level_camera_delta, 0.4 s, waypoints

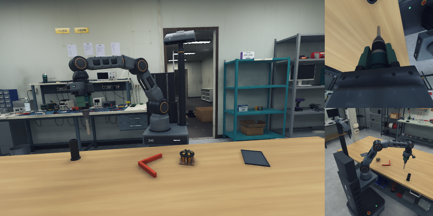R -382 80 762, 5 100 -1, 24 0 97, 35. Base. Camera 369, -1 15 99, 100 4 0

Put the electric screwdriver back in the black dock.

R414508514500500500465 B500500500
